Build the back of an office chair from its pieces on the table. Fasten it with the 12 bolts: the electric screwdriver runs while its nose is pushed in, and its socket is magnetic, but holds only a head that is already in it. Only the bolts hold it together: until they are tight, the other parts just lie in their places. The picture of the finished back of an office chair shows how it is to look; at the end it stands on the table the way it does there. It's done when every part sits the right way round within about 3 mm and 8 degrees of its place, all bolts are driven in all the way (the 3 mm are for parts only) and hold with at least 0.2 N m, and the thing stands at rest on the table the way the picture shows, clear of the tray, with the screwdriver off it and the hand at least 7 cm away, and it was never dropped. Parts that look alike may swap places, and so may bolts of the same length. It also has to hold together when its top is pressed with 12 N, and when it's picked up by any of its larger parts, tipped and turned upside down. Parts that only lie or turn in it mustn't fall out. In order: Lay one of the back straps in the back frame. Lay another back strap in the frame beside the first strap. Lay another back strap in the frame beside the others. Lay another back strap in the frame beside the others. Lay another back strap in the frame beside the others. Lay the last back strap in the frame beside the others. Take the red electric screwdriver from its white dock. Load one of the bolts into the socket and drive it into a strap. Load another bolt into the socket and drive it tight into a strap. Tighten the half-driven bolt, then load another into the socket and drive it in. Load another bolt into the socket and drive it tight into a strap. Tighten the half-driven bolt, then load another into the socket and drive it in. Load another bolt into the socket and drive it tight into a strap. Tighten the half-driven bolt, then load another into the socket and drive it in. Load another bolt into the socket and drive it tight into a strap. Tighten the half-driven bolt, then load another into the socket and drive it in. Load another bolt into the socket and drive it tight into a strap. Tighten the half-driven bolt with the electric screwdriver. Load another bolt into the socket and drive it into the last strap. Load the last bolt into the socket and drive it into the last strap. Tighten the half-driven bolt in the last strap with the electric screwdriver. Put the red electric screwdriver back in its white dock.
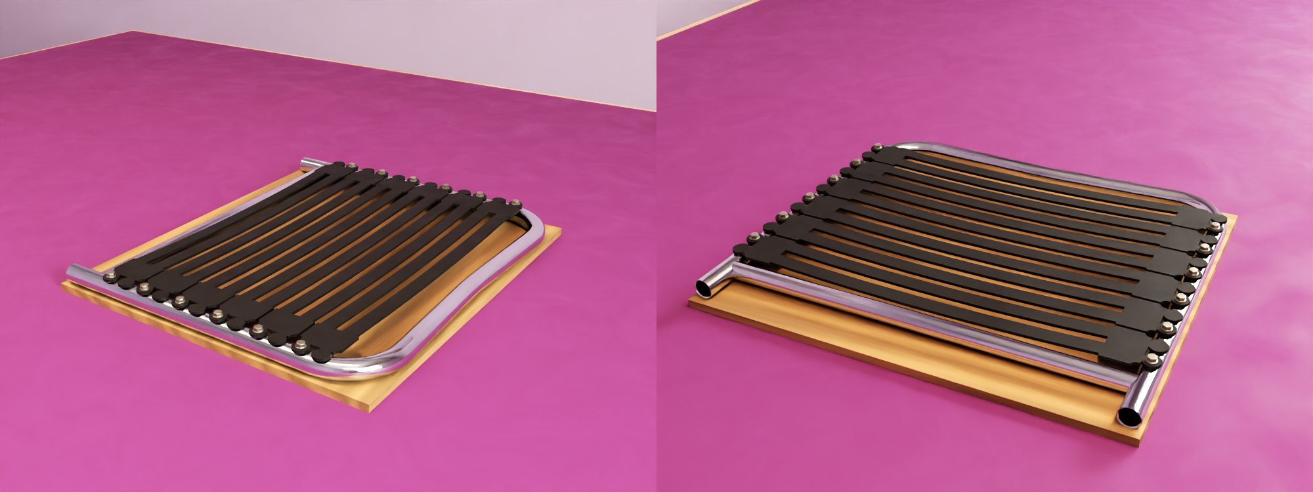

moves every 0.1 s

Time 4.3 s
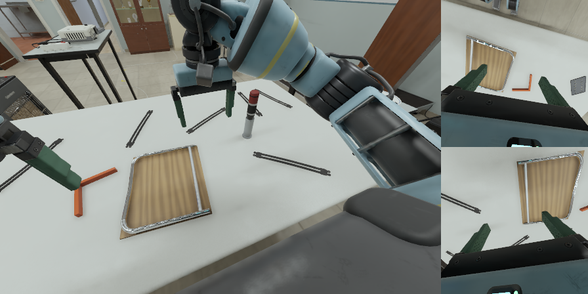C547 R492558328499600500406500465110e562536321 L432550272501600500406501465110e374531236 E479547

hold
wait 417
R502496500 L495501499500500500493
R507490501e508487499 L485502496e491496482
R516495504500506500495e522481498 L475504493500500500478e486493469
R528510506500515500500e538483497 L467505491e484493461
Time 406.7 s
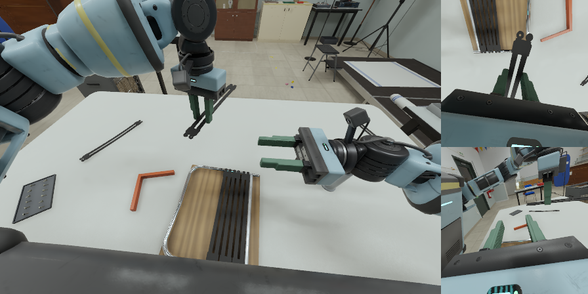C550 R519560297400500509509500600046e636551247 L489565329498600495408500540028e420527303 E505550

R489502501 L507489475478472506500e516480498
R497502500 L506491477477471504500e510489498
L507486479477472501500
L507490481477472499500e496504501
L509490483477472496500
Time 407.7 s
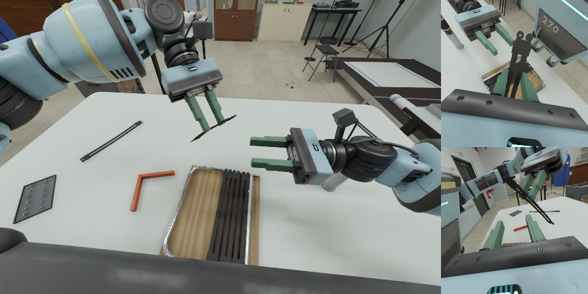C550 R516560297400500509509500600046e635552249 L498553308548562438421500439028e408531301 E505550

L510488490483471483500e458546485
L510487490485471482500e459542479
L510486490488471480500e461539475
L509486490491472479500e464535472
L508487490493474479500
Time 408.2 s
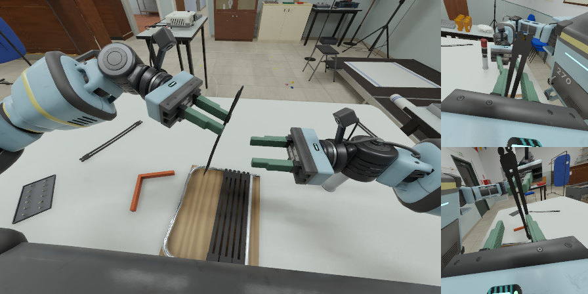C550 R516559297400500509509500600046e635551249 L504546302590524464463499407028e387552289 E505550

L507486490495476481500
L505489492497482486500
L504492494498488490500
L502496497499494495500
L501499499500498498500
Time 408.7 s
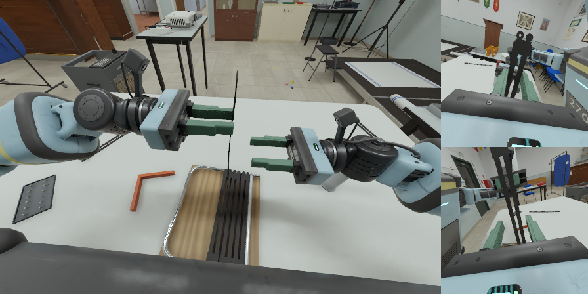C550 R516559297400500509509500600046e635551249 L506541298600500491491499400028e379557282 E505550

L500499500
hold
hold
hold
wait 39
R495500500500500500495
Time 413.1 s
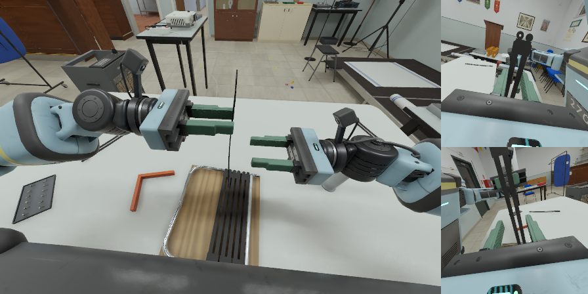C550 R516559297400500509509500600046e635551249 L506540298600500491491499400028e379557282 E505550

R485500502
R478500502499500500497
R479500502499501499500
R484500501
R488500501
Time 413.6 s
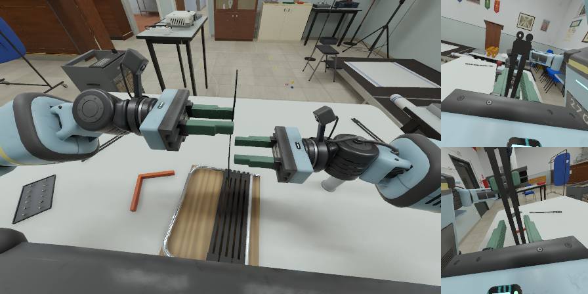C550 R507559298400501510510501600038e630552257 L506540298600500491491499400028e379557282 E505550

R492501501
R496501501
R499500500
hold
R500500500500500500485
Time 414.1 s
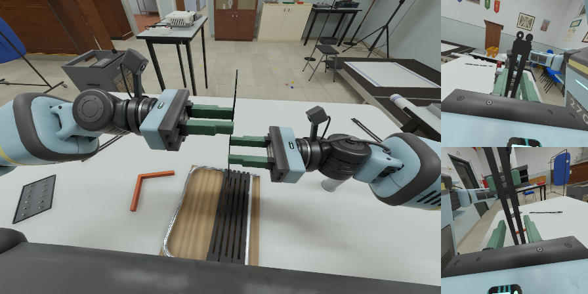C550 R505559298401501510510501599038e629553259 L506540298600500491491499400028e379557282 E505550

hold
hold
hold
hold
R500500500500500500494
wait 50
L500500500500500500519
hold
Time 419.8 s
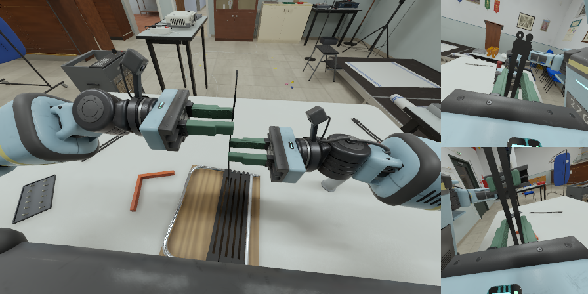C550 R505559298401501510510501599027e629553259 L506540298600500491491499400036e379557282 E505550

hold
hold
hold
L492501501
L480501502
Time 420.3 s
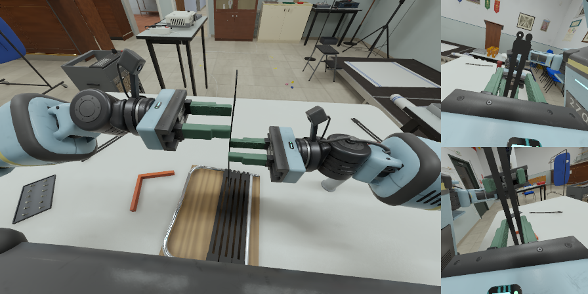C550 R505559298401501510510501599027e629553259 L504541299600500491491499400047e378558281 E505550

R494507496500496496500 L466502502500502503500
R486516492500490490500 L456504502501505506500
R480524489501484483500 L452508502503511514500e483496480
R479529487502479477500e465445537 L452513500505518522500
R481530487504476474500 L456514499507521526500
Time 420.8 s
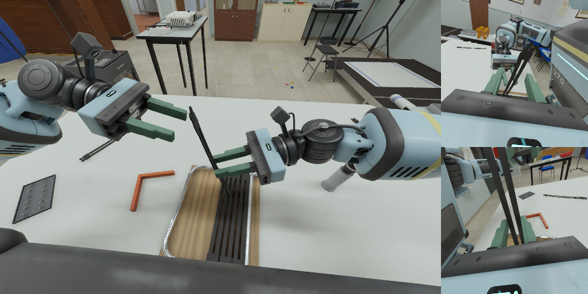C550 R496570293405528484483500599027e620538271 L480544299593524473472500404047e370556271 E505550

R484530488506475473500 L459514499509522527500
R487529489509475474500 L460513499511522527500
R490528491512475475500e440458521 L462512500513522526500
R493528493514475477500 L463511502516522525500e512477516
R495529495516475478500 L462511503518523524500
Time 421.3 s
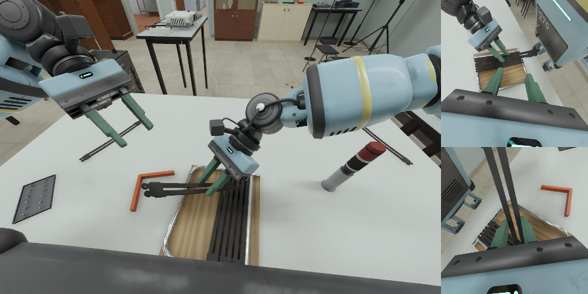C550 R491586288443571458440500580027e589515285 L460551299556569455437500423047e375547279 E505550

R498530497518475480500 L462511504520523522500
R500531499520475481500 L462511505522522520500e502481503
R503532501522475484500e445479496 L461509506523522518500e494475493
R505533502523476486500e452484495 L460508507524522517500e488474484
R504532506524476488500e462495498 L459507508525521514500e482475475
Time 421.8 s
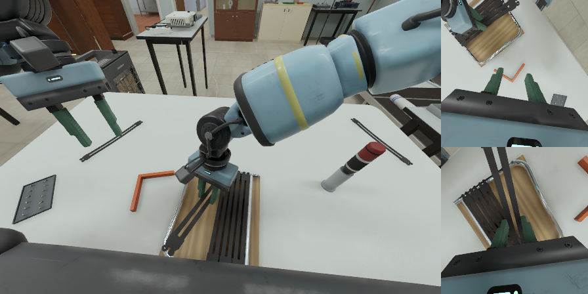C550 R492603289487596476410499544027e560504285 L439556303513596477411501455047e374535277 E505550

R504539504523476490500e468509502 L457510508523520512500
R501533505519481494500e476509502 L464505508518515508500
R501528502513487497500e483512503 L475504506512510504500
R501523501507493499500e491514504 L486503503506505502500
R500517500503498500500e497514505
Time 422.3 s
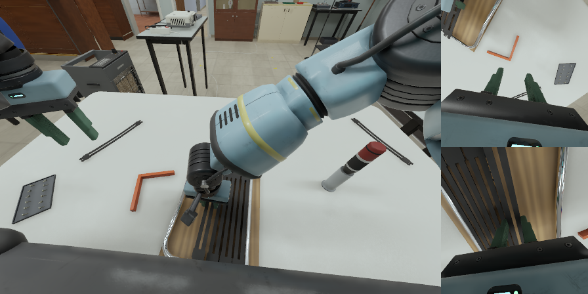C550 R492619290499600499402499519027e549510287 L424559305501600500403500474047e365533266 E505550

R500511500501500500500
hold
L500500500500500500500
hold
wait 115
R501502500e503504502
